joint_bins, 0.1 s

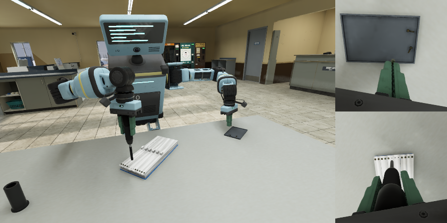R joints 121 21 -78 82 -95 102 97, 574 -98 203, 6 -3 -100, -58 -81 -1, 34. L joints 126 96 -109 118 -101 77 48, 369 501 59, 6 4 -100, 41 -91 -2, 2. Torso joints 368. Base. Camera 1173 -84 474, -92 23 -32, 25 97 -4

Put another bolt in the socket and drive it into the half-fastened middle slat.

128 128 128 128 128 128 128 1 127 126 129 131 126 125 120 1 128 128 128 128
